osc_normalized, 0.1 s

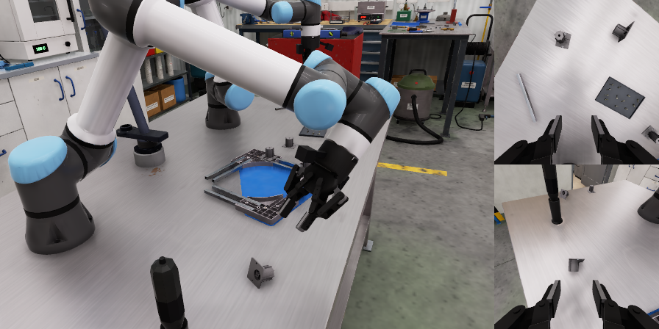R 615 -312 884, -41 -56 -72, -85 53 7, 46. L 381 605 951, 2 0 -100, 57 -82 1, 43. Camera 791 -895 1283, -39 81 -43, 91 41 -4

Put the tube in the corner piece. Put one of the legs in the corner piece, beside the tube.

[-0.002, 0.000, -0.056, -0.024, -0.009, -0.023, -0.08, -0.077, 0.114, -0.051, 0.001, 0.000, 0.049, 0.09]
